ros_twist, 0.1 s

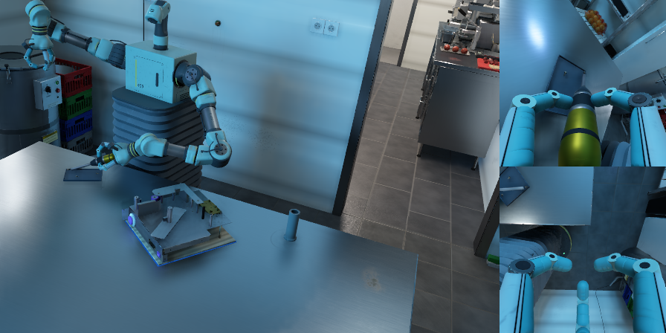R 356 -370 348, 0 0 -100, -34 -94 0, 36, tips 0 -26 133, 23 13 133, -22 13 133. L 441 32 70, 34 -82 -46, -8 -52 85, 28, tips 0 21 132, 16 -14 131, -22 -8 131. Base. Camera 1734 1353 1025, -80 -39 -46, -49 86 11

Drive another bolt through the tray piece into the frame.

right_twist: {linear: {x: 0.000, y: 0.000, z: 0.000}, angular: {x: 0.00, y: 0.00, z: 0.00}}
right_gripper: {position: 0.036}
right_thumb: {thumb_x: 0.000, thumb_y: 0.000, thumb_z: 0.000}
right_index: {index_x: 0.000, index_y: 0.000, index_z: 0.000}
right_middle: {middle_x: 0.000, middle_y: 0.000, middle_z: 0.000}
left_twist: {linear: {x: 0.000, y: 0.000, z: 0.000}, angular: {x: 0.00, y: 0.00, z: 0.00}}
left_gripper: {position: 0.013}
left_thumb: {thumb_x: 0.000, thumb_y: 0.000, thumb_z: 0.000}
left_index: {index_x: 0.000, index_y: 0.000, index_z: 0.000}
left_middle: {middle_x: 0.000, middle_y: 0.000, middle_z: 0.000}
cmd_vel: {linear: {x: 0.000, y: 0.000}, angular: {z: 0.00}}
